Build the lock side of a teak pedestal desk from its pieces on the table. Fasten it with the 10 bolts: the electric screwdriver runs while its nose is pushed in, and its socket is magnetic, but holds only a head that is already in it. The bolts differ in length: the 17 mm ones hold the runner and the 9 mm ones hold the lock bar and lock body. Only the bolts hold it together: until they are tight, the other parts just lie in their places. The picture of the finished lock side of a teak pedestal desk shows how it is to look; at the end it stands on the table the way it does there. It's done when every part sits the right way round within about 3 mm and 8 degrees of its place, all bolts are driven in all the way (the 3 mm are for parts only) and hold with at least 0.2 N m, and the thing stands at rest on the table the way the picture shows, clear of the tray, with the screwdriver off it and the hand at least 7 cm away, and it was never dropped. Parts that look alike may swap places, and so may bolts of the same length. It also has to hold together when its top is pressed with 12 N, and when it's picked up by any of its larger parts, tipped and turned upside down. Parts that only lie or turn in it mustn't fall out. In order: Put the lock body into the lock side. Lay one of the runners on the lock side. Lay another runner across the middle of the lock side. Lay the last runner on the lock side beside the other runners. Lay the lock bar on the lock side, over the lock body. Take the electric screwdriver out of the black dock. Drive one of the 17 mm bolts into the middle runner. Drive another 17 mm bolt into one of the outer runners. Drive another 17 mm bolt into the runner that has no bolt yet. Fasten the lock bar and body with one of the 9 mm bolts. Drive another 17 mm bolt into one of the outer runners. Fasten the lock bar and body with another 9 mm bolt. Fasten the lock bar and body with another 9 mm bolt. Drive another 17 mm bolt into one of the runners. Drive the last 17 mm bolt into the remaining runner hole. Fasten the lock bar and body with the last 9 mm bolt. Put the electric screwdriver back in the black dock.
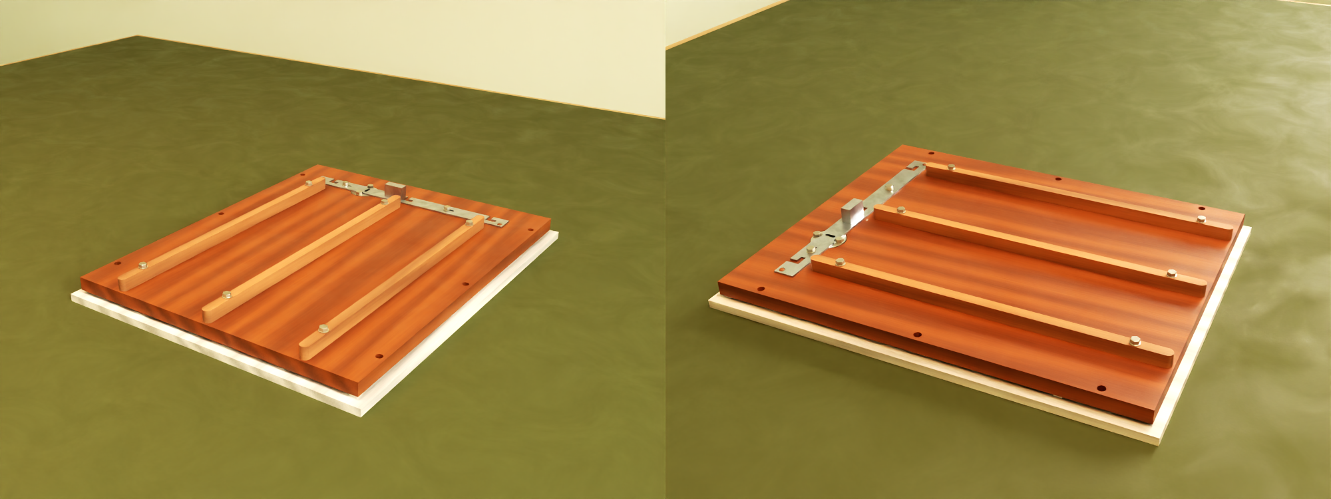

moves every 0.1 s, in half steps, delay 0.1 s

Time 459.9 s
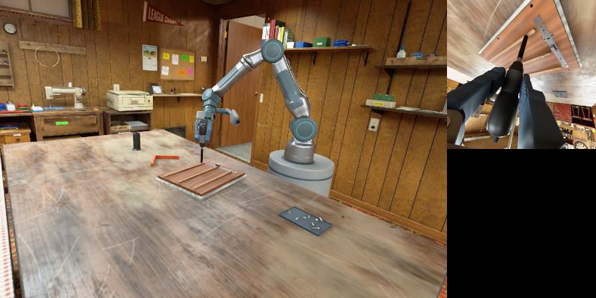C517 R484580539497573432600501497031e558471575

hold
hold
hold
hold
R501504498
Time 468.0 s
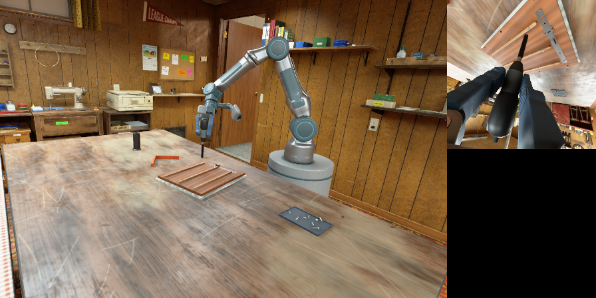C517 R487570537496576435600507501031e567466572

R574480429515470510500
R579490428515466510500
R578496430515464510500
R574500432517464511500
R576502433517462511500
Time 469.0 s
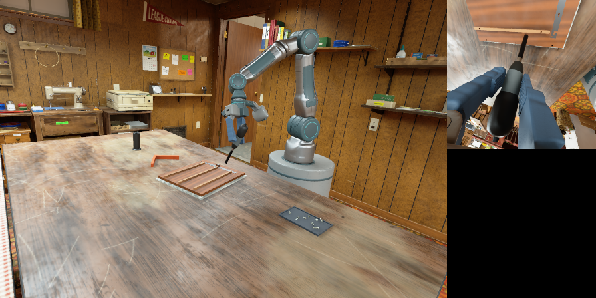C517 R527571502511593464573517566031e592459561

R589508449513448521500
R588506448513448521500
R586508451510446521500
R586510454509444523500
R587512460507444522500
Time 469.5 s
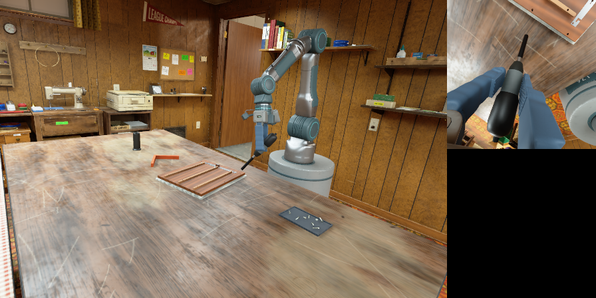C517 R551575488504598481525518595031e600459560

R586512461506444523500
R581510462504444522500
R578510463503446521500
R573510460501448520500
R568510459499450519500
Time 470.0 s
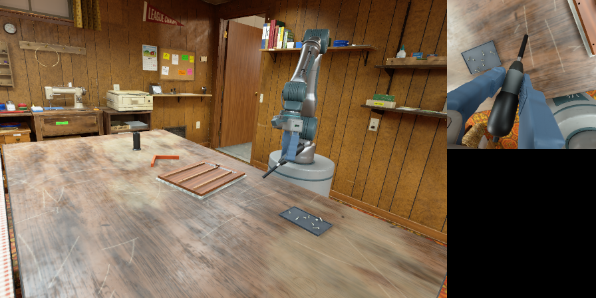C517 R569578479493599484479514597031e603458560

R564510459499452516500
R561508459497454515500
R554510455498458513500
R547514455499462512500
R540522455501468510500
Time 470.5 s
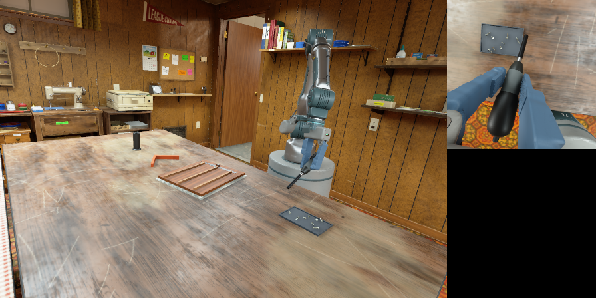C517 R583581467486597481441508581031e604459553

R534532460503474507500
R524540471506480506500
R514544483507486504500
R506540494504492501500
R502536501503496499500
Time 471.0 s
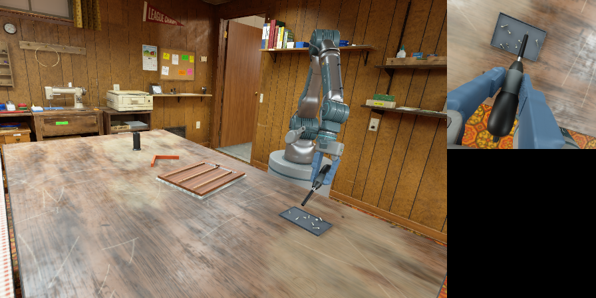C517 R589593460485597483428501570031e605463538

R499528504
R501520503
R501510503
hold
hold
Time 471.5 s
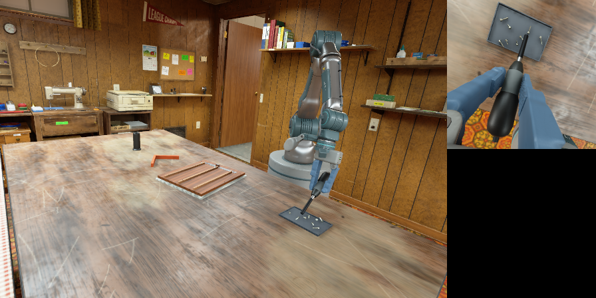C517 R589598460484597483428500569031e604464534

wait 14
R497496501
R494496498
R492498497
R492498497
R494500498
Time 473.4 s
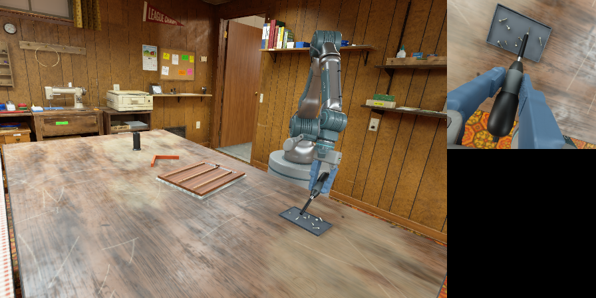C517 R588598459485597483428500570031e604464533

R494502498
R497502501
R500502500
hold
R500500500
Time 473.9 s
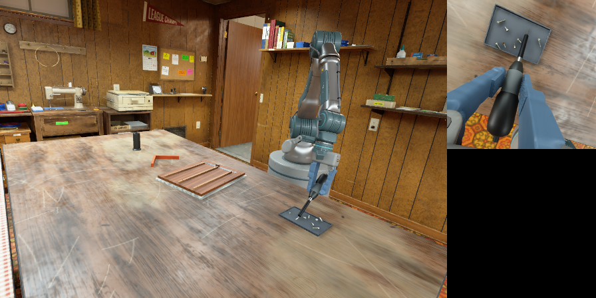C517 R587599459484597483428500570031e603465532

hold
R497500501
hold
R499498502
R499498504
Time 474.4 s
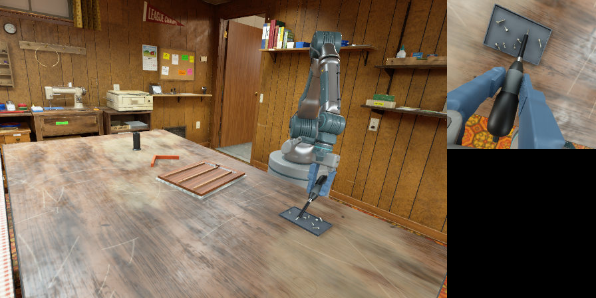C517 R586600458484597483428500570031e603465531

hold
R501496503
hold
hold
hold
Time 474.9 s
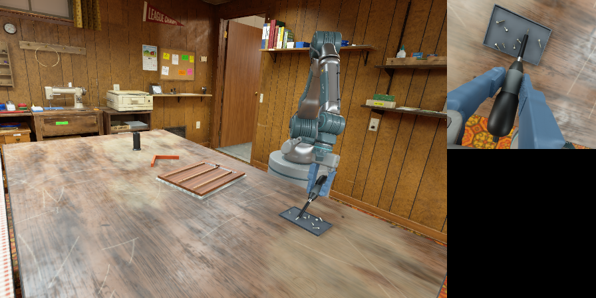C517 R586600458484597483428500570031e603465531

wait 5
R499496502
R496496499
R495498497
R493498496
R493496496
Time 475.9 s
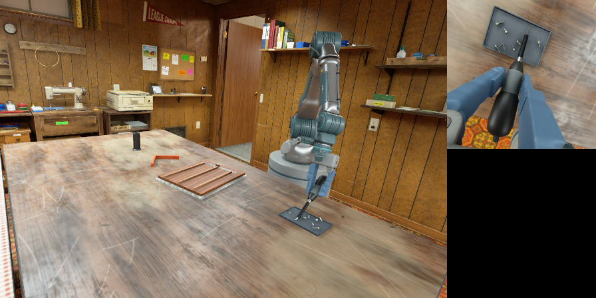C517 R585600457484597483428501570031e603466530

R492496494
R493498496
R493498496
R495498497
R496496499
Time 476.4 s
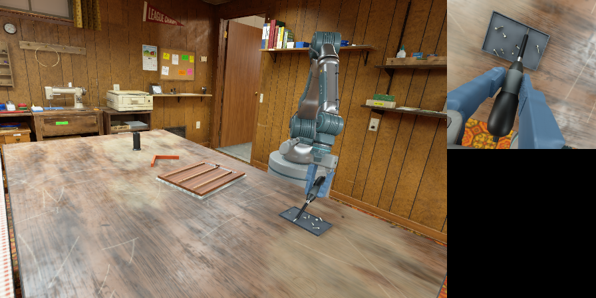C517 R583600455484597483428500570031e602466529

R499496502
hold
hold
hold
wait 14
R500496500
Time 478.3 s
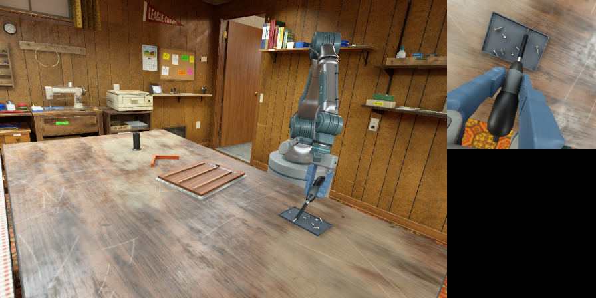C517 R583600455484597483428500569031e602466529

hold
R500494500
hold
hold
R499496502496500502500
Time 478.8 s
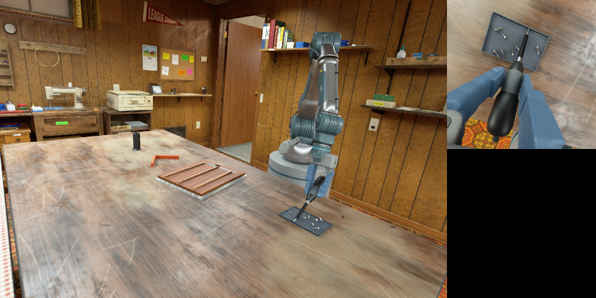C517 R583600455485598484428500570031e602466529

R501496503495500504500
R502498501494500506500
R502500501494500506500
R501500503494500506500
R501500503494500506500
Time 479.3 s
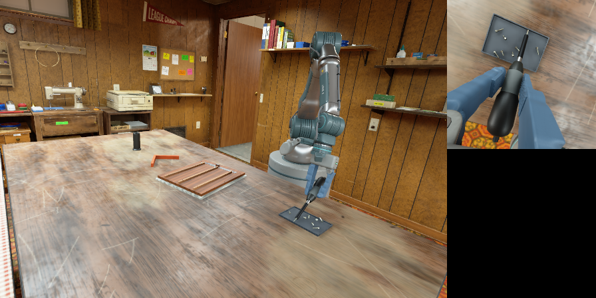C517 R584600455481596480428500570031e603466529

R501502503494500506500
R501502503495500504500
R501500503496500502500
hold
R499496502
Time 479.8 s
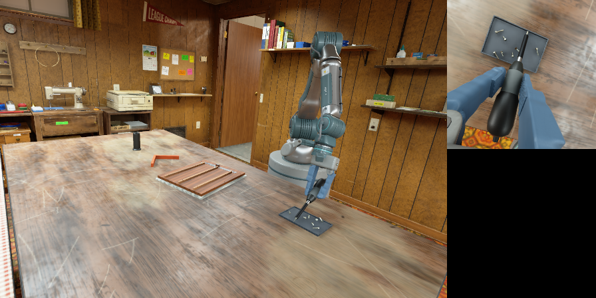C517 R584601455478595476428501570031e604466529

hold
hold
hold
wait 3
R501494503
R502494504
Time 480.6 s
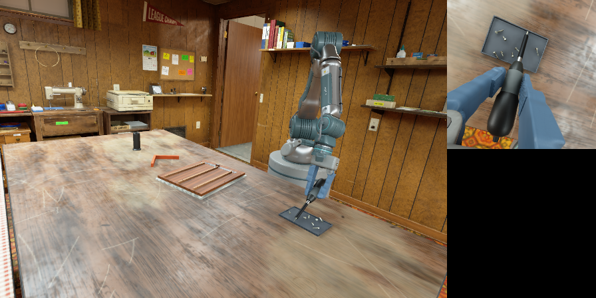C517 R584601455478595476428501570031e603466530

R504492505
R506492506499500502500
R507492507
R509492508
R509490508
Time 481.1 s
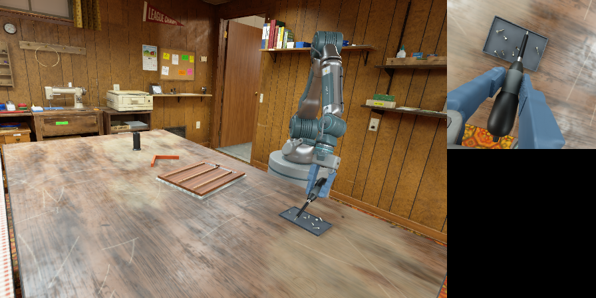C517 R585600456477594476428500570031e604465531

R510490507
R509492504
R508496503
R504496501
hold
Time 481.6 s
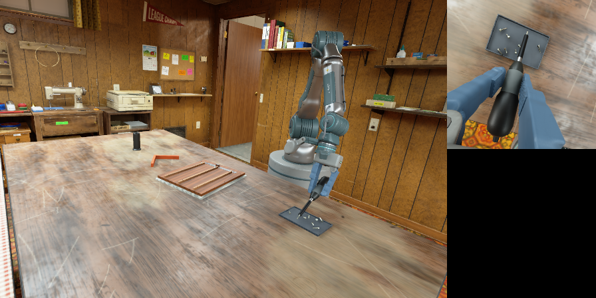C517 R587599457477594476428500570031e605465532

hold
hold
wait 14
R499482504
R498466506498500499500
R494450513498504499500
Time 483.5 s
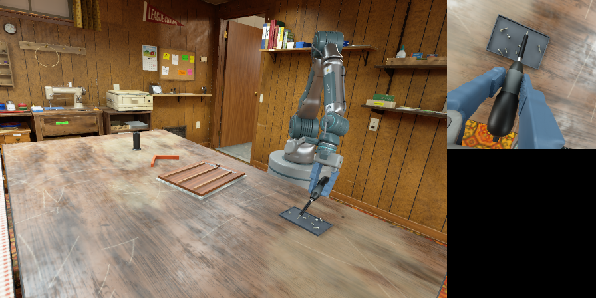C517 R587598457477594476428500569031e605464535

R486446524498508499500
R476448539501514498500
R467454553508520496500
R459460557514526493500
R455466556517530489500
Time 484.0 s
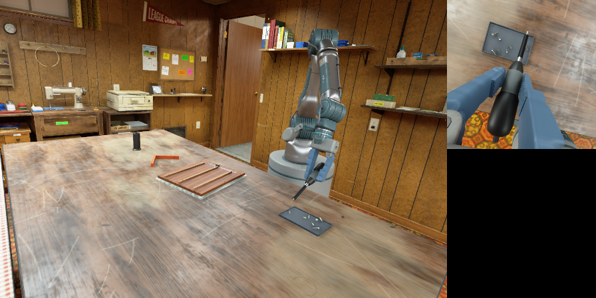C517 R581586465477596481437500577031e604460548

R452470554517532485500
R448470552518534481500
R445470550518538476500
R442468550516542472500
R438466550514544468500
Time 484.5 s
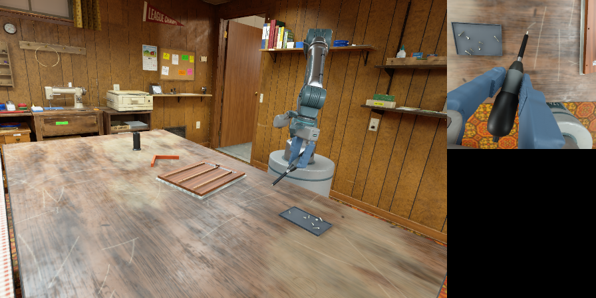C517 R569579478491600501462496592031e600460551

R433466549509546465500
R427470548506546463500
R422472549503544463500
R421474553499542466500
R422476556496542466500
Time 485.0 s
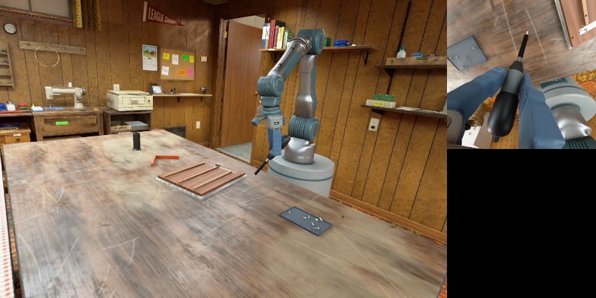C517 R551572490525597503499497600031e588462549

R424482560492540468500
R423488561490538469500
R428492560490534472500
R436492556490532476500
R447496554490528479500
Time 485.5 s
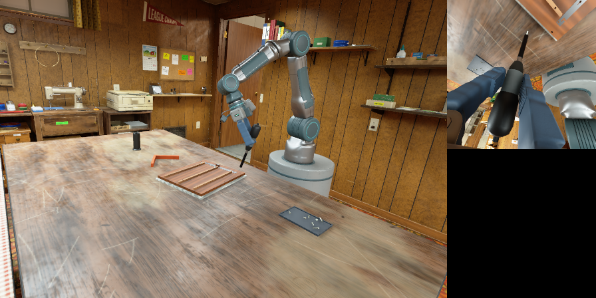C517 R531568505549585483532500595031e572465553

R453498553491524482500
R459504547491520484500
R464506539492518487500
R474512528495512489500
R479514520496508492500
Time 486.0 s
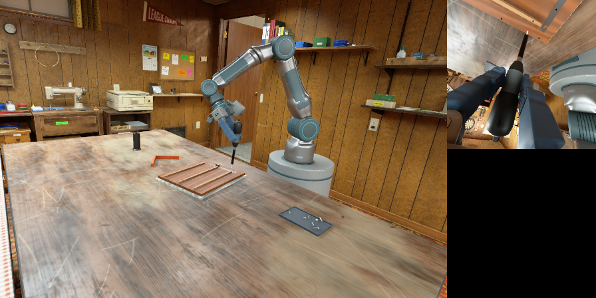C517 R519570518556575464551502586031e561470558

R489516509498504496500
R498514503498502499500
R503508499
hold
hold
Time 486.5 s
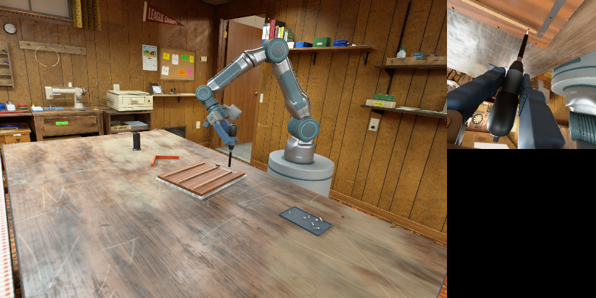C517 R518573519557573463553502585031e557472558

R503496499
hold
hold
hold
hold
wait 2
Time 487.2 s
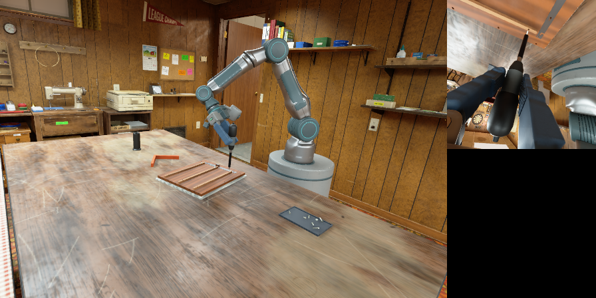C517 R518573519557573463553502585031e557472558

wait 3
R503498499
R503500499
R503502499
R503502499
R503502499
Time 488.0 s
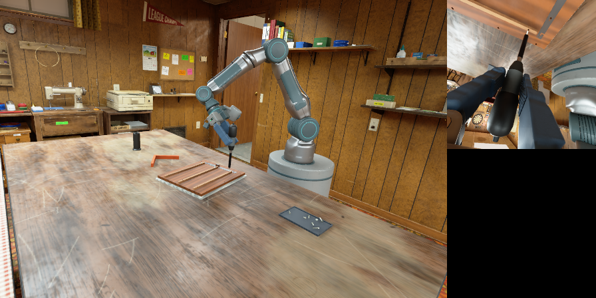C517 R518574519557573463553502585031e556472558

hold
R503500499
hold
R502500501
hold
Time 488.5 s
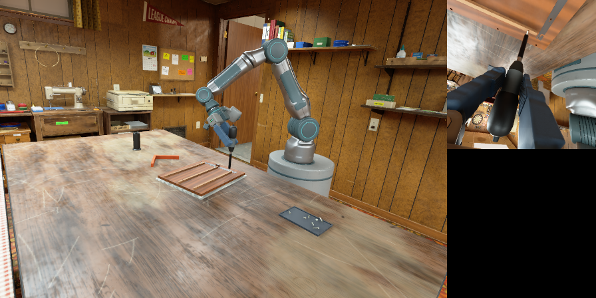C517 R518575519557573463553502585031e556472558

R503498499
R503500499
R503502499
R503496499
hold
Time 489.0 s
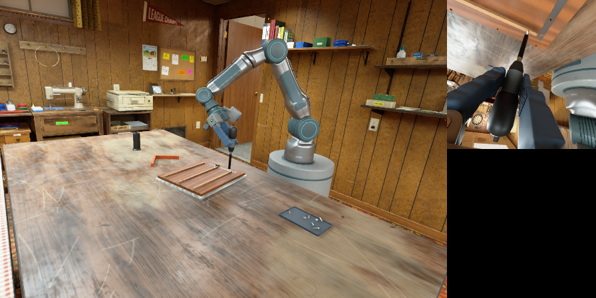C517 R518576519557573462553502585031e556472558

hold
hold
hold
hold
hold
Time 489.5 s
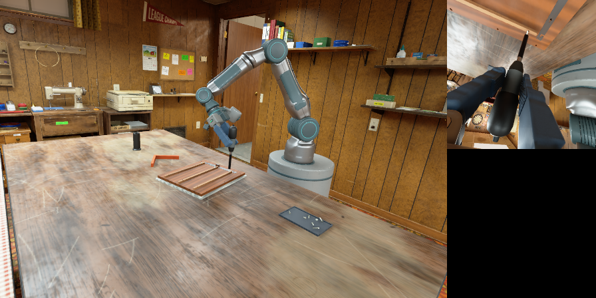C517 R518575519557573463553502585031e556472558

hold
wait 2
R502498501
R501498503
hold
R501498503
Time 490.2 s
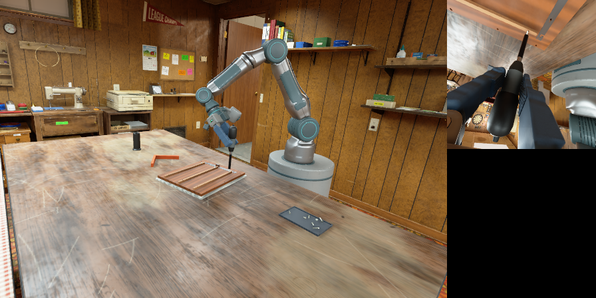C517 R518575519557573462553502585031e556472558

R502498504
R501498503
hold
R503496499
R506498499
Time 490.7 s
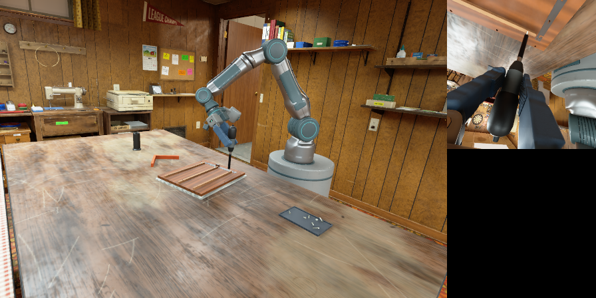C517 R517576519557573463553502585031e556473558

R506498499
R504498498
hold
R501498498
hold
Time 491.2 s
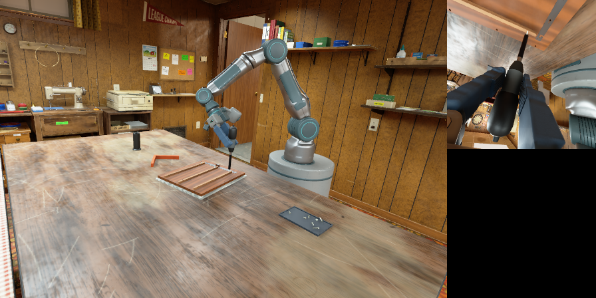C517 R518576519557573463553502585031e556473558

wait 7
R503498499
R503500499
R502502501
R502502501
R502502501
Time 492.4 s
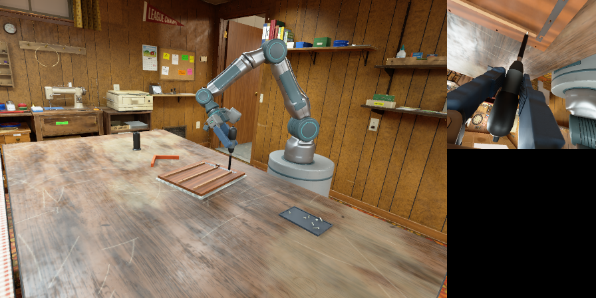C517 R518577519557573463553502585031e555473558

R503500499
hold
R501498498
R502500501
R502500501
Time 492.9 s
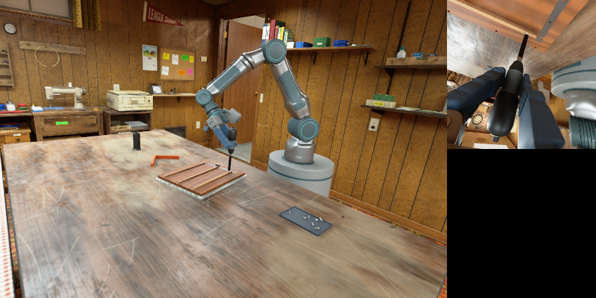C517 R518578519557573463553502585031e555473558

hold
R503496499
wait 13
R503498499
R503500499
R503502499
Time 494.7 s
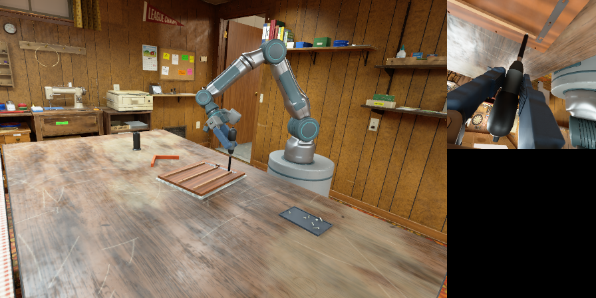C517 R518578519557573463553502585031e555473558

R503504499
hold
R504502498
hold
hold
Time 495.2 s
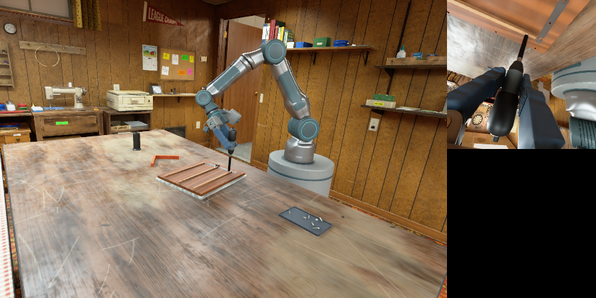C517 R518578519557573463553502585031e554473558

R506502499
R504502501
R504502501
R502502501
hold
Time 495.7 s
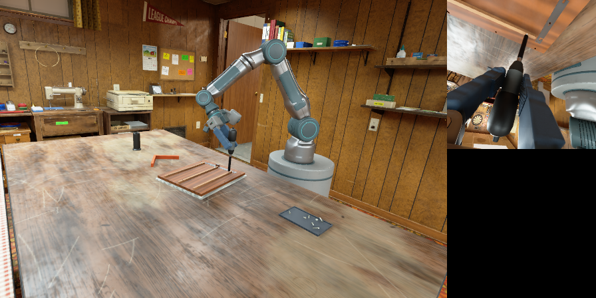C517 R518579519557573462553502585031e554473558

R500504500
R501502498
R502502497
R503502495
R505502496
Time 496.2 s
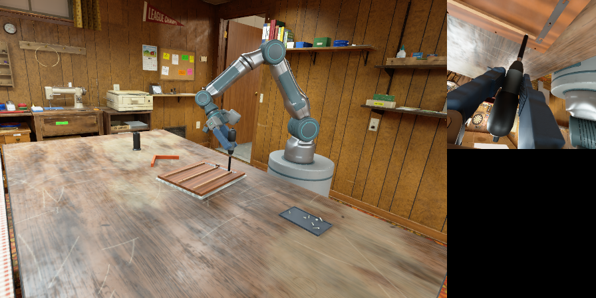C517 R517579519558573463553501585031e554474558

hold
R504502501
hold
hold
R503504499
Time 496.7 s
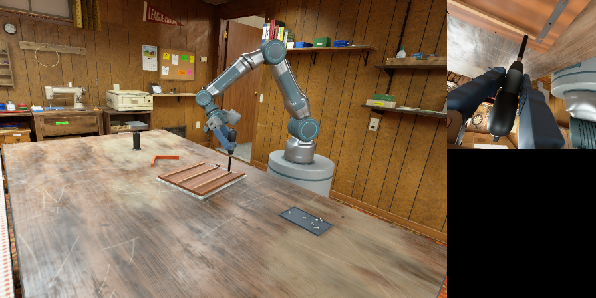C517 R518579519557573463553502585031e554473558

hold
R503502499
hold
R504502498
hold
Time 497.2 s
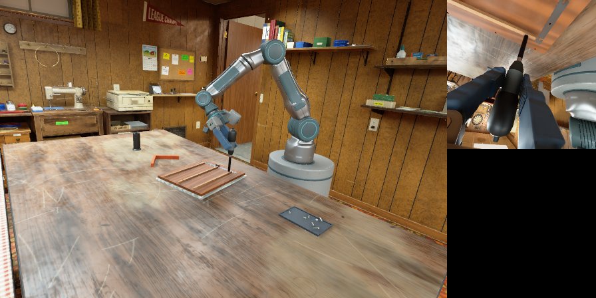C517 R518579519557573463553502585031e554474558

hold
R503502499
hold
R503504499
hold
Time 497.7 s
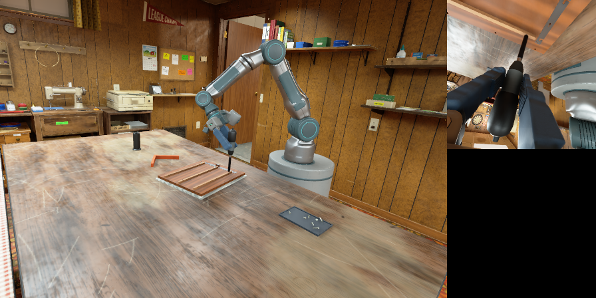C517 R518579519557573463553502585031e554474558

hold
hold
hold
hold
hold
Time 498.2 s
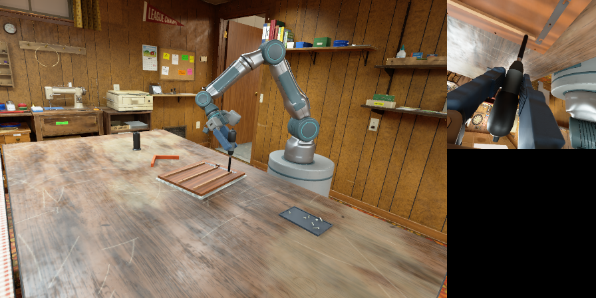C517 R518580519557573463553502585031e553474558

R504502498
hold
hold
R503504499
hold
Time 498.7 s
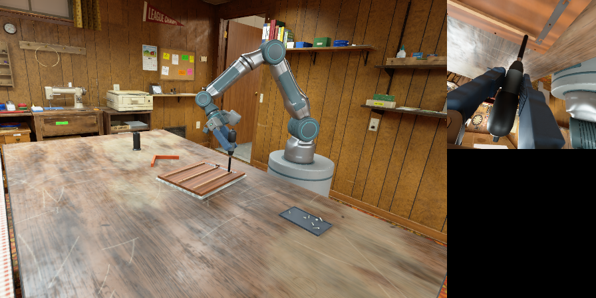C517 R518580519557573463553502585031e553474558

R503502499
hold
R504502498
hold
hold
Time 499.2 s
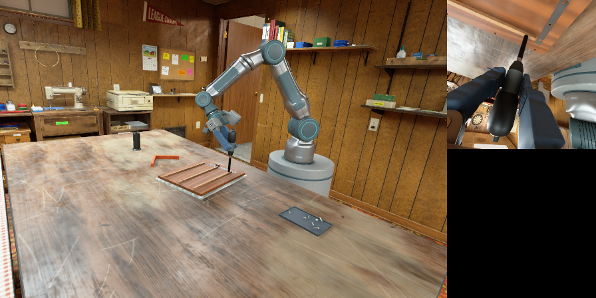C517 R518580519557573463553502585031e553474558

hold
hold
hold
R503504499
hold
